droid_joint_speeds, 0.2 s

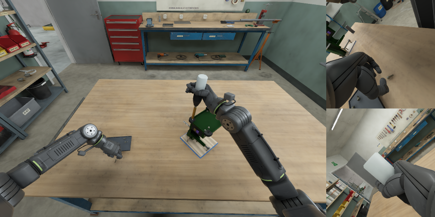R joints 21 33 -19 120 37 -31 96, 559 -98 381, 34 94 3, 94 -34 3, 0, tips 15 42 99, 17 45 104, 4 36 100, -11 40 102, -24 64 92. L joints 34 50 -53 82 97 -71 -90, 439 249 23, 1 0 -100, 22 98 0, 6, tips 15 -26 91, 15 -53 92, 6 -36 62, -8 -34 55, -18 -33 50. Torso joints 756. Base. Camera 136 1 670, 72 0 -69, 0 -100 0

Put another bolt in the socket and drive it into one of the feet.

[-0.07, 0.06, 0.04, -0.03, 0.10, 0.18, -0.02, 1.00, 0.000, 0.000, 0.000, 0.000, 0.000, 0.000, 0.000, 0.000, 0.000, 0.000, 0.000, 0.000, -0.006, 0.003, 0.001, 0.00, 0.00, 0.00, 0.00, 0.00, 0.00, 0.00, 0.92, 0.000, 0.000, 0.000, 0.000, 0.000, 0.000, 0.000, 0.000, 0.000, 0.000, 0.000, 0.000, 0.000, 0.000, 0.000, 0.000, 0.000, 0.000, 0.00]
